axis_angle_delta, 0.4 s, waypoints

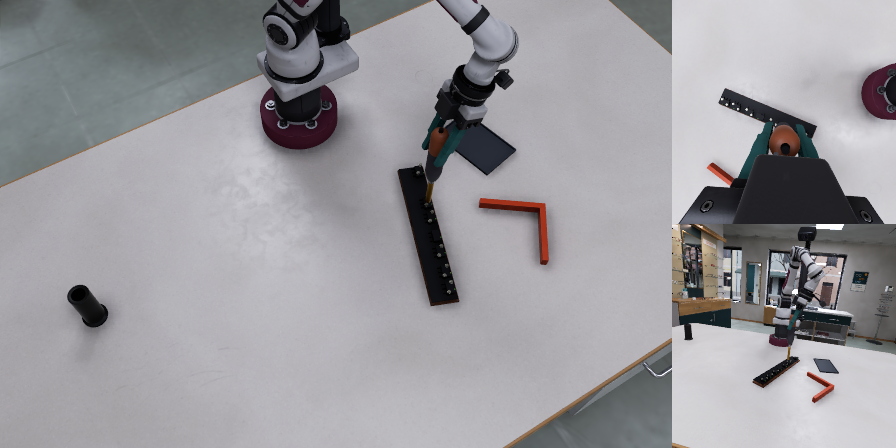R 345 100 208, -2 -32 -95, -100 7 0, 32. Camera 888 -409 1184, -44 25 -86, 50 86 -1

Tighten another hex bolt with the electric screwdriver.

position: 0.0 0.0 -0.2; gripper: 0.0
